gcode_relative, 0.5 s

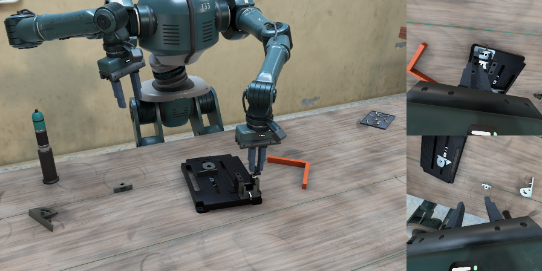R 418 -275 280, -1 12 -99, 49 -86 -11, 46. L 586 15 102, -1 0 -100, -14 -99 0, 13. Base. Camera 1364 -460 655, -82 34 -45, 38 92 0

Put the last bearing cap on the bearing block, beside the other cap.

T1 G91 G1 X2.0 Y-14.1 Z-2.7 A-6.1 B-0.6 C8.7 S46.3
T2 G91 G1 X0.0 Y0.0 Z0.0 A0.0 B0.0 C0.0 S0.0
